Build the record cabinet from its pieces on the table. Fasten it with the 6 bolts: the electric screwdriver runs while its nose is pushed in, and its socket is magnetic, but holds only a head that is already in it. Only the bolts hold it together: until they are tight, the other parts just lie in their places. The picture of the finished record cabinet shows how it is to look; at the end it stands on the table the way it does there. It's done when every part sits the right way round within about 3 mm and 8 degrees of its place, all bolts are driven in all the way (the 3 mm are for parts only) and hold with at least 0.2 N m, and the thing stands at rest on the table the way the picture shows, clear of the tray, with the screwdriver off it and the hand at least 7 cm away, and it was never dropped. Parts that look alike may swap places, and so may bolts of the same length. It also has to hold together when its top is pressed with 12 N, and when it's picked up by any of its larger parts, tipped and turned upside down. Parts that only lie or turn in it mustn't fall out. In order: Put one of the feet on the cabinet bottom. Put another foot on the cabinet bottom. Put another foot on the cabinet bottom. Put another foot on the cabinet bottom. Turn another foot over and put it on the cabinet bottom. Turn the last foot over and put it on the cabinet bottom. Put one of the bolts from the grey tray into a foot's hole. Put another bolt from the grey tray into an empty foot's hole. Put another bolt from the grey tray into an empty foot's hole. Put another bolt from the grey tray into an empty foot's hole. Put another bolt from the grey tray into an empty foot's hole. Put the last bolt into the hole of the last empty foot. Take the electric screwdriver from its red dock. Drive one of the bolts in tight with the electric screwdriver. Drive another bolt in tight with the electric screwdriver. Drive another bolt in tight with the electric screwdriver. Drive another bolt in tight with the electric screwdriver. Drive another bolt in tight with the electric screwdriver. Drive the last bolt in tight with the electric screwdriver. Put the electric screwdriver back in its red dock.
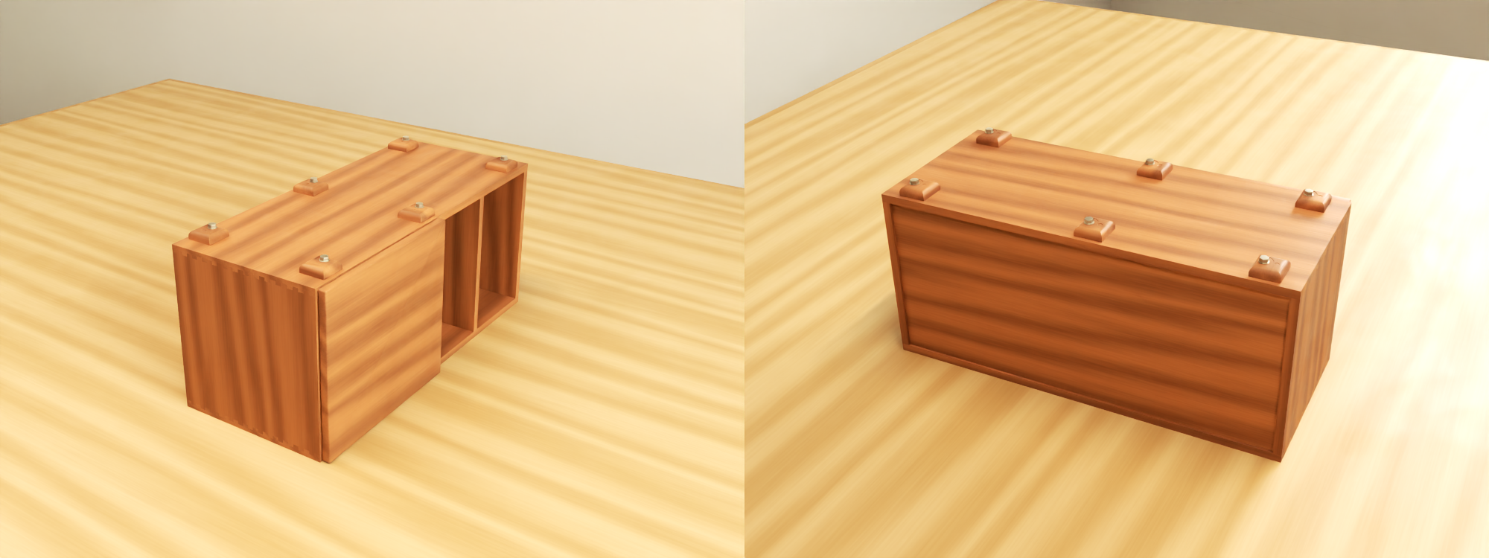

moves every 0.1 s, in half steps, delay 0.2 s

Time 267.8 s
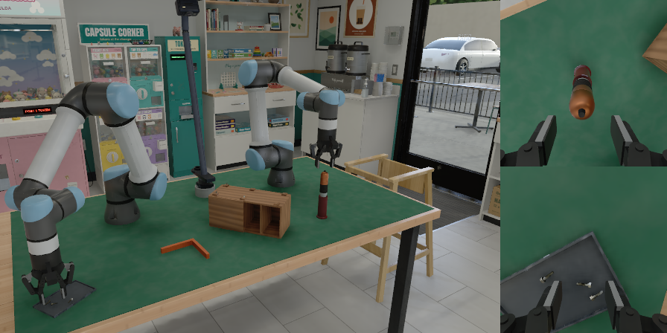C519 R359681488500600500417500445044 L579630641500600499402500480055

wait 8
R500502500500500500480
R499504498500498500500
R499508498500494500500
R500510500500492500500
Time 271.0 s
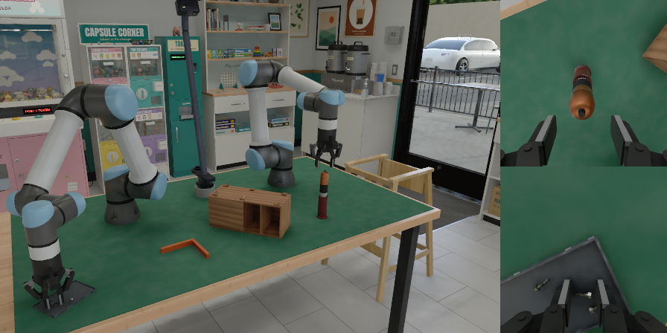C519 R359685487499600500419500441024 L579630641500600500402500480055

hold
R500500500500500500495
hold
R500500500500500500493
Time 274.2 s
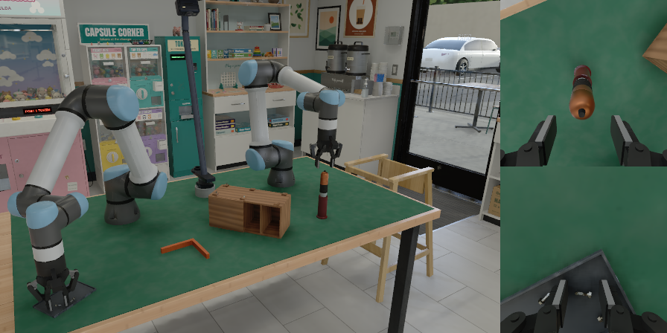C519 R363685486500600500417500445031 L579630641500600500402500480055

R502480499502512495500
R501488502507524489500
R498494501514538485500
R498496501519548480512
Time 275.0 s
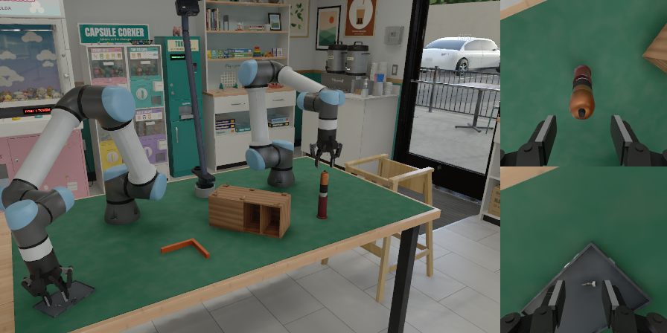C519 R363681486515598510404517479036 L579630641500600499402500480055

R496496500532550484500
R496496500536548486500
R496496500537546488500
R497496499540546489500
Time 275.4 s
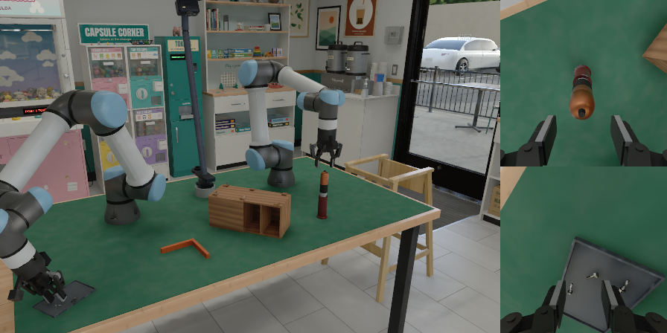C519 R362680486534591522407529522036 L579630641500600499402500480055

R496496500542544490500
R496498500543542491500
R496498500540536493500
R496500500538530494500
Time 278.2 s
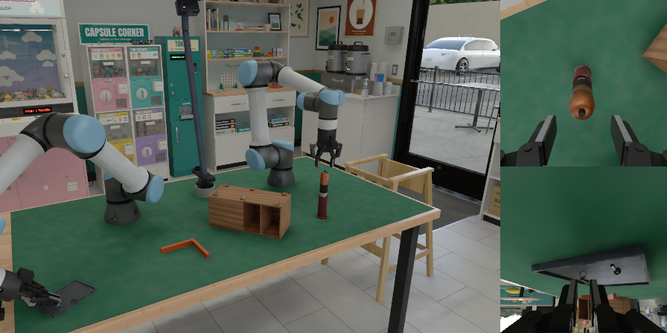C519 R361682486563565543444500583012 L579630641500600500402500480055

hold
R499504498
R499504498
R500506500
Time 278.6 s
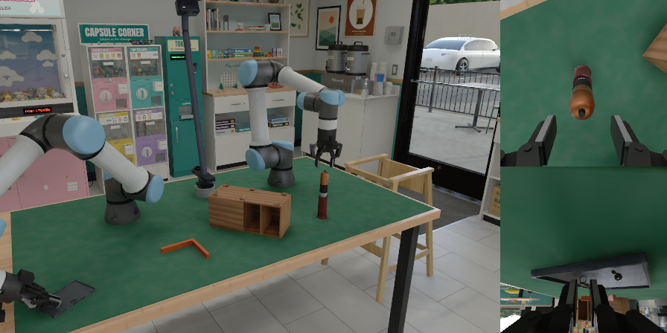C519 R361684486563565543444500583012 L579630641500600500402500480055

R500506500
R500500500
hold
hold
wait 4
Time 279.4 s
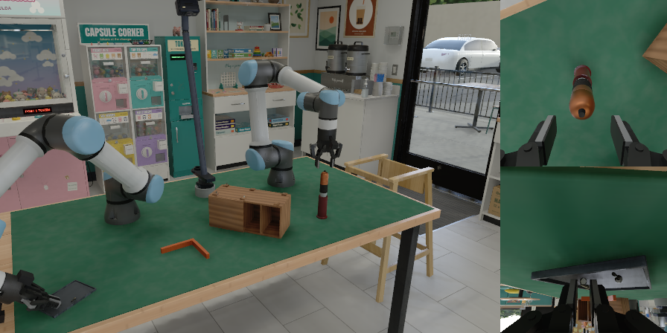C519 R360684486563565543444500583012 L579630641500600500402500480055

hold
R500500500500500500496
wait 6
R500500500500500500505
hold
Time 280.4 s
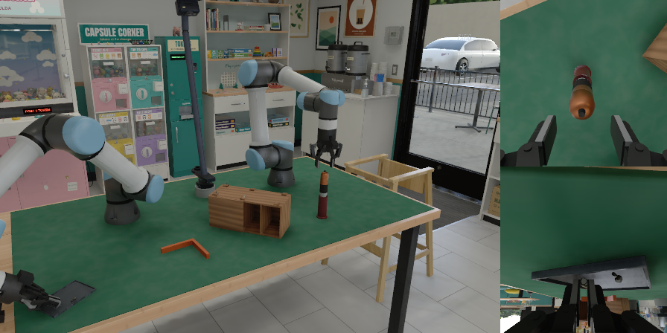C519 R360684486563565543444500583007 L579630641500600500402500480055

R500500500500500500497
R500500500500500500496
R500500500500500500497
hold
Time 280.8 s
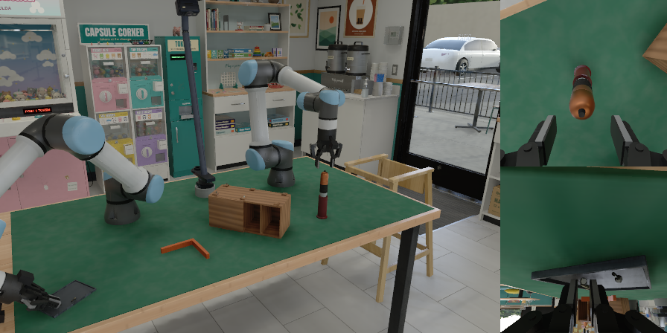C519 R360684486563565543444500583010 L579630641500600500402500480055

R501500502500500500497
hold
hold
hold
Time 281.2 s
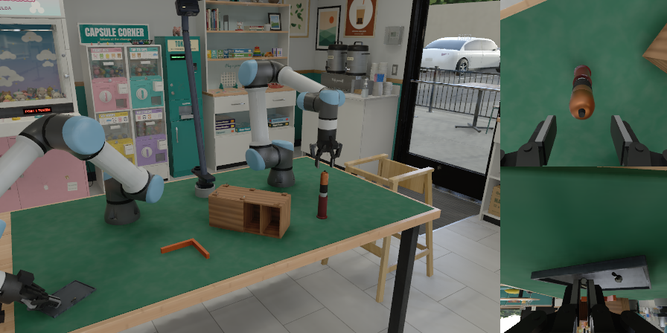C519 R361684486563565543444500583006 L579630641500600500402500480055

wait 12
R500496500 L498496501
R500482500 L492488507
R506468503498500501500 L486476515500500500485
R519458512496500505500 L479460524
R537458525494500510500 L475448528
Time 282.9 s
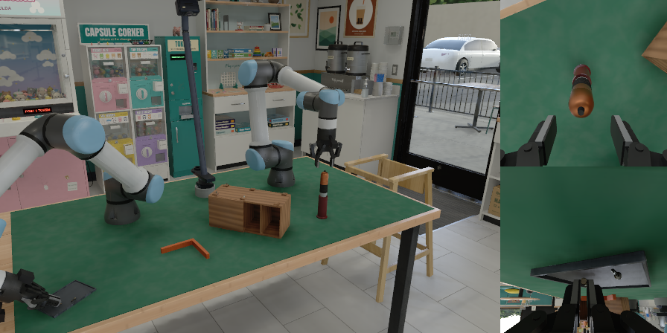C519 R361682486563565543444500583006 L578629641500600500402500480055

R560460537492500514500 L471442530
R575466547491498517500 L473444529
R582468552489498518500 L475452525
R583472554489500518500 L481464520
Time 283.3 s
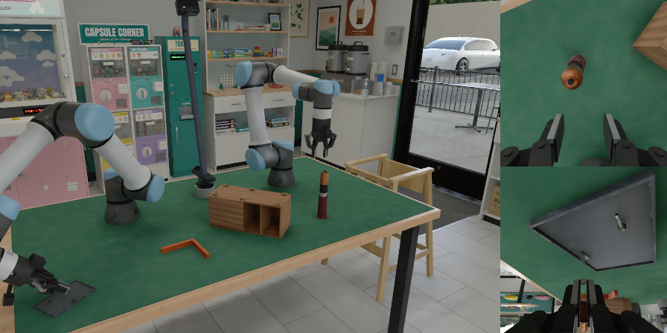C519 R368674491559570540444500583006 L573618647500600499402500480040

R584474556489500518500 L487474514
R584476556489500518500 L492484509
R582476555489500518500
R582476555489500518500
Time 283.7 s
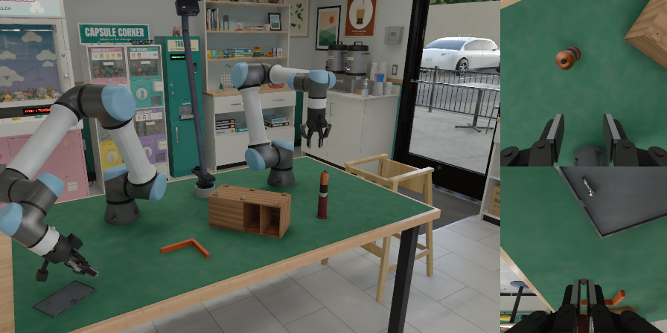C519 R387668503549580535443499582006 L568610652500600499402500480040

R582478555489500518500
R584478556489500518500
R584480556489500518500
R582480555489500518500
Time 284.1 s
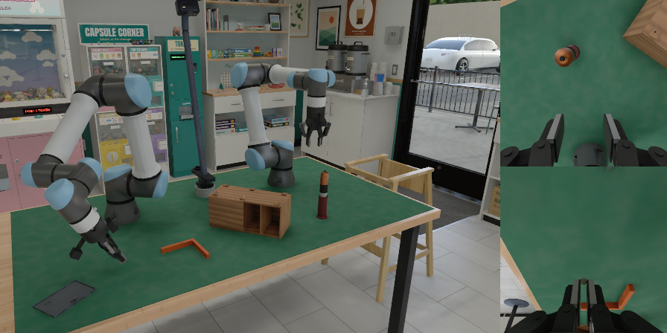C519 R405663515538588528443498582006 L568609652500600500402500480040

R584478556489500518500
R584480556490500515500
R585482557490500515500
R584482556489500518500
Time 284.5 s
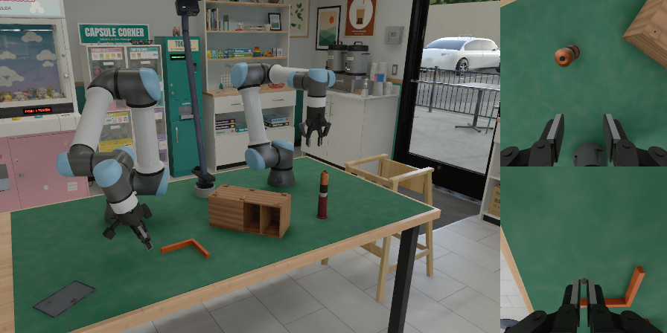C519 R423658527525594521444497583006 L568609652500600500402500480040

R587480556489500518500
R586480555488500516500
R584482556490500515500
R584484556491500517500
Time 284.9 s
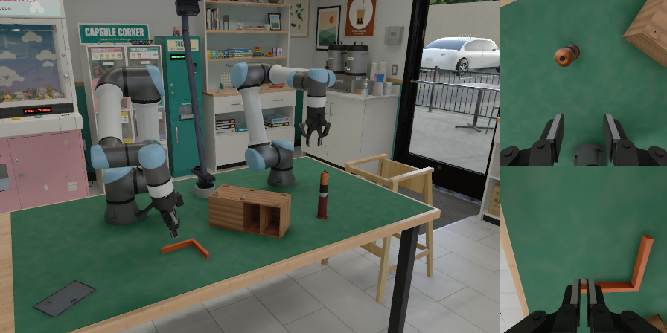C519 R441654539513598513444496583006 L568609652500600500402500480040

R586484555491500517500
R586484555490500515500
R586484555490500515500
R583486554491500517500
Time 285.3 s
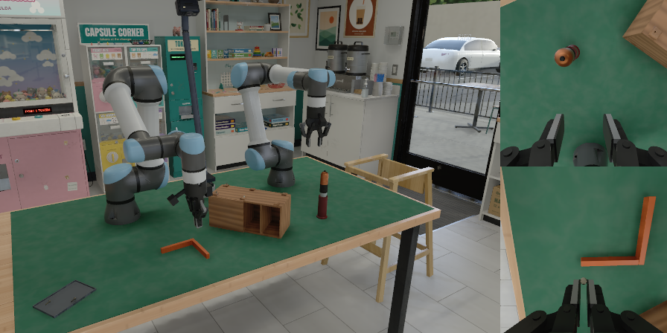C519 R460651551500600506445496583006 L568609652500600500402500480040

R584486556489500518500
R584486558489500518500
R584486558491500517500
R584486556491500517500
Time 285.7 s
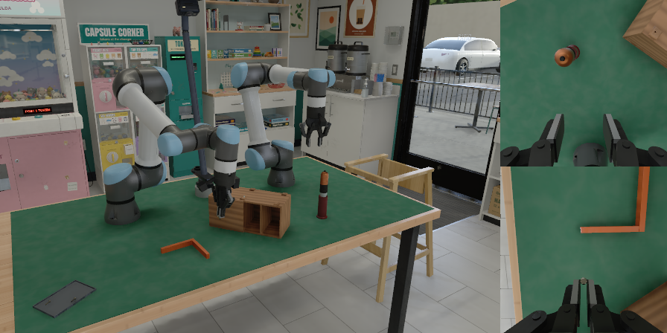C519 R478647562488599498446495584006 L568609652500600500402500480040

R586486555488500516500
R584488556488500516500
R585490557491500517500
R583492557491500517500
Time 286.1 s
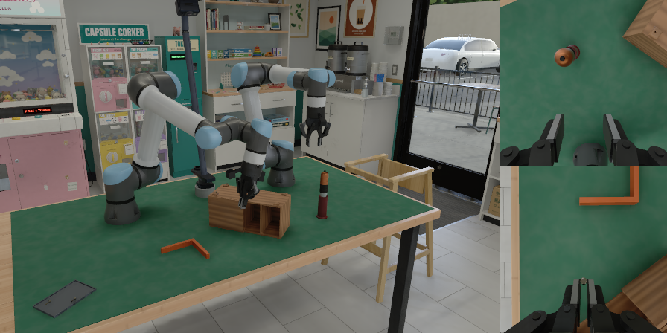C519 R497644575475596490447495584006 L568609652500600500402500480040

R582492555491500517500
R581494553491500517500
R572498546492500514500
R559506540494500513500
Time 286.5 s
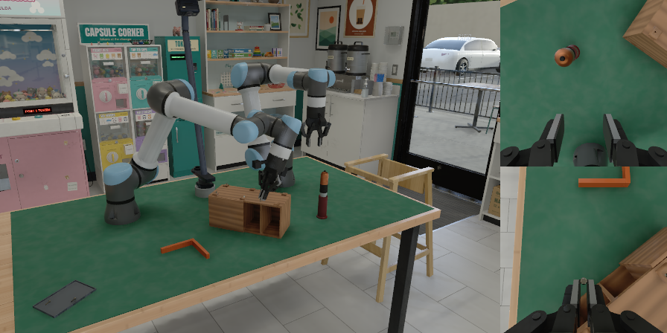C519 R515642587464592482447495585006 L568609652500600500402500480040

R547514531495500512500
R531520519496500509500
R516520507
R504518500
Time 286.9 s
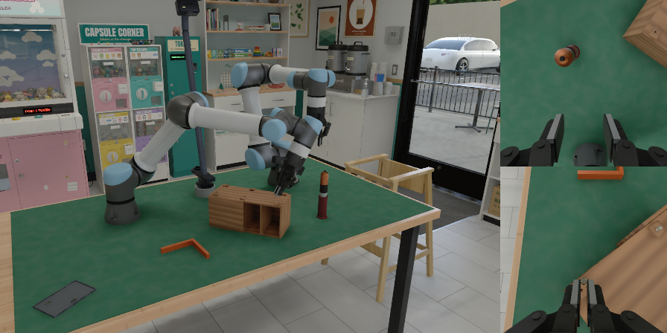C519 R529642596455586477447495585006 L568609652500600500402500480040

R499510498
hold
hold
hold
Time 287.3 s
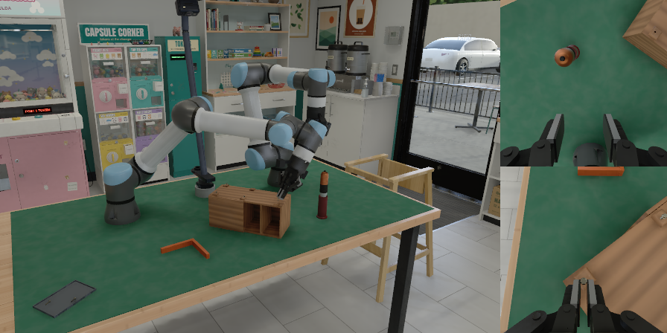C519 R531646597454585477448495585006 L568609652500600500402500480040

R500500500
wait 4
R500504500501500502500
R500508500504500502500
R500510500
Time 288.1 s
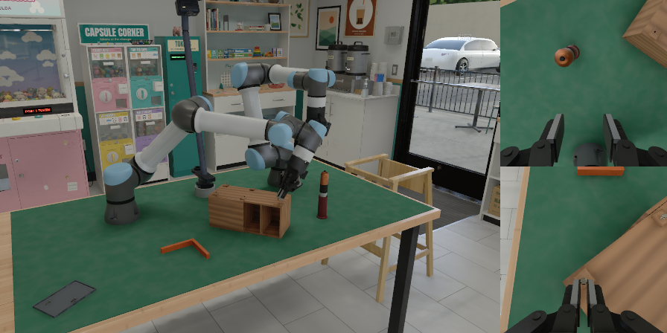C519 R531646597454585477448495585006 L568609652500600500402500480040

R500506500
R500504500
hold
R499502498
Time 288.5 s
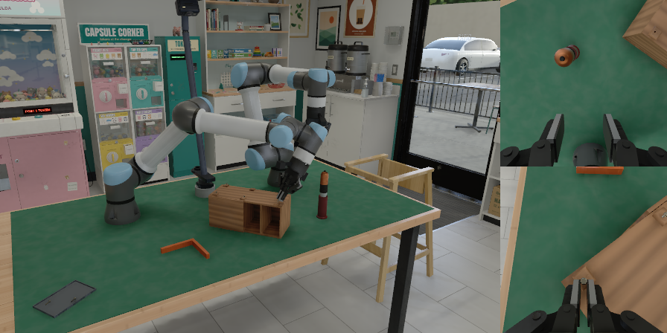C519 R531648597453585478448493585006 L568609652500600500402500480040

hold
R500502500
hold
R500502500
R502502499
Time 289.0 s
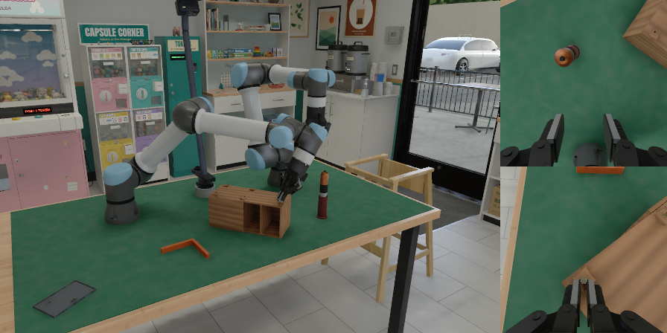C519 R531648597453585478448493585006 L568609652500600500402500480040

R500504500
R500504500
R500504500
R500504500
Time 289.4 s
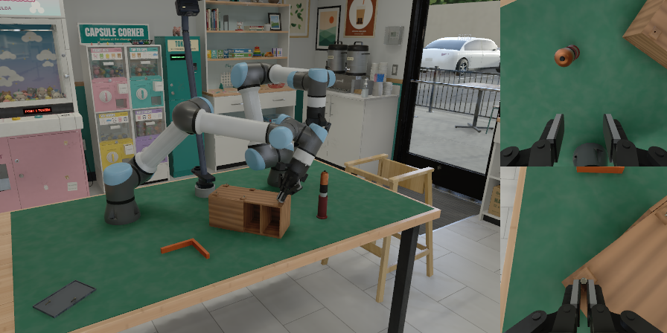C519 R531649597453585478448493585006 L568609652500600500402500480040

R500504500
hold
R500502500
hold
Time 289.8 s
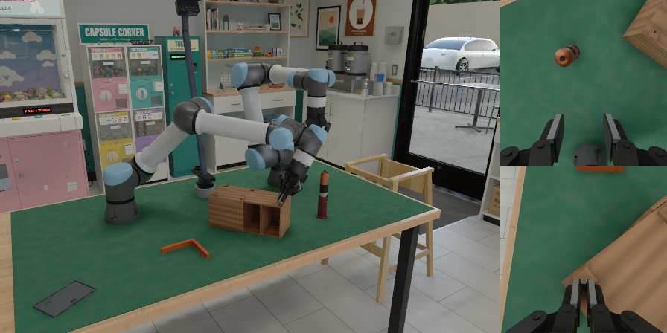C519 R531650597453585478448493585006 L568609652500600500402500480040

hold
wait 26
R500500500500500500508
hold
hold
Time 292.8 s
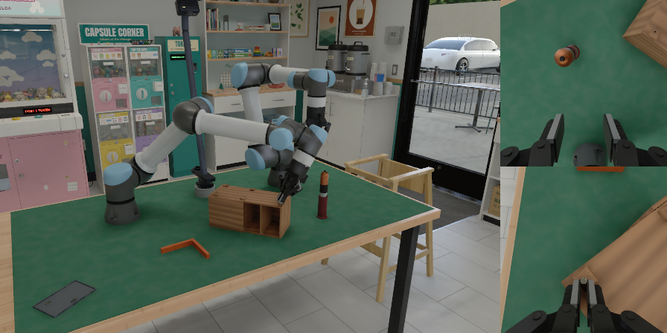C519 R531650597453585478448493585006 L568609652500600500402500480040

hold
hold
R500490500
R498476501
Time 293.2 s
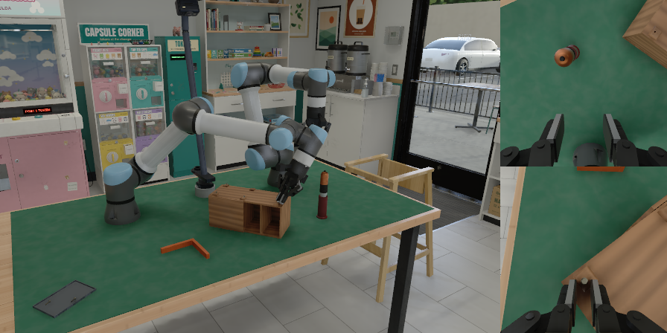C519 R531650597453585478448493585014 L568609652500600500402500480040

R486468492
R469468481503498498500
R445478467505494497500
R423488454506492494500
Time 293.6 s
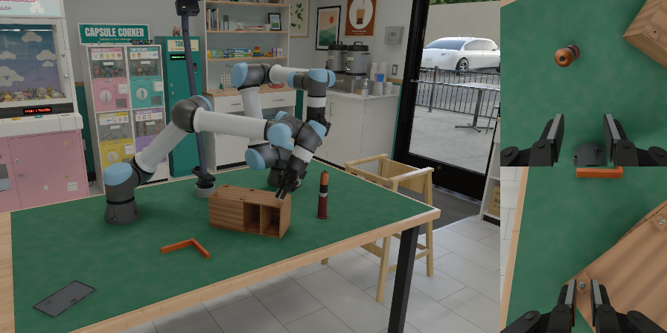C519 R529645596453585478447493585014 L568609652500600500402500480040

R413502448506492494500
R412504446509492495500
R414506450509492495500
R413506448506492494500
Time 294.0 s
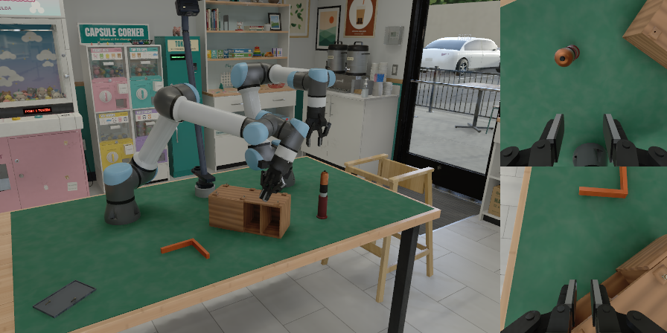C519 R512643586457588480442490581014 L568609652499600499402499480040

R410508447506492494500
R411510445506492494500
R415512447506492494500
R414512445506490494522
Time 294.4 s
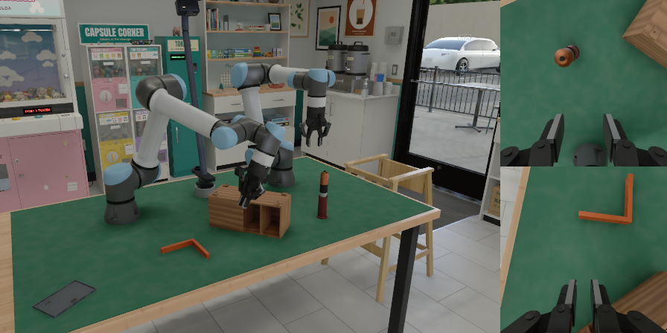C519 R493645575462591483437488577014 L568609652499600499402499480040

R414512445506490494500
R413512448504492495500
R413514448504492495500
R412514446506490494500
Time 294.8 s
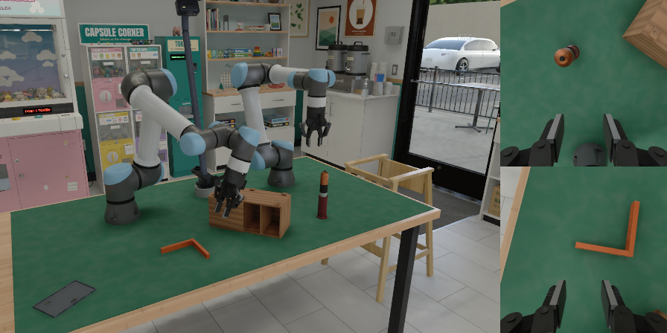C519 R474648563467593485432487572036 L568609652499600499402499480040

R412514446506490494500
R415514447504492495500
R414516445504492495500
R415516447504492495500
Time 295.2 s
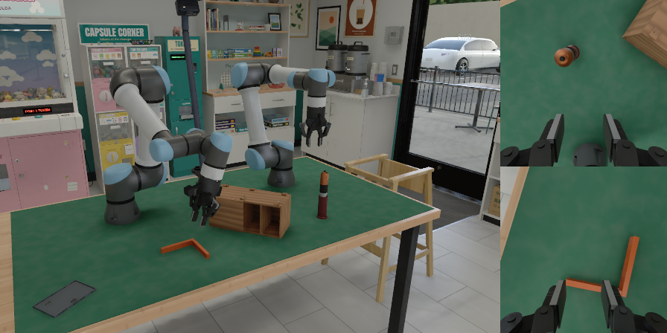C519 R455651551472595487427487567036 L568609652499600499402499480040

R414516445503492494500
R411516445503490494500
R412516446504490495500
R412518446504492495500
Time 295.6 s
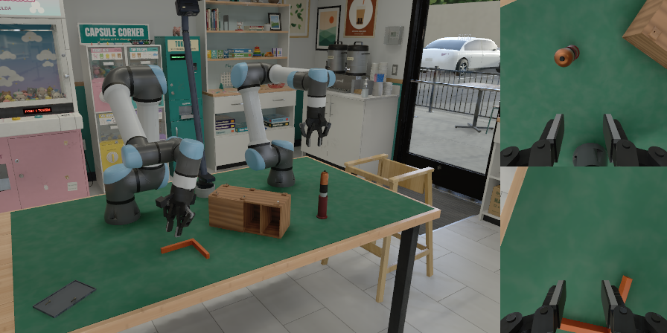C519 R436655539477597489422489561036 L568609652499600499402499480040

R412520446504492495500
R412520446504490495500
R412520446504490495500
R415518447503492494500
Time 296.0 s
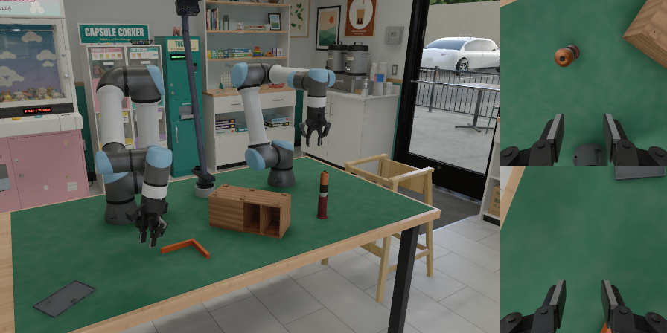C519 R416659528482598492417490555036 L568609652500600499402499480040

R416518449503492494500
R413520448504490495500
R413522448504490495500
R415520447503492494500
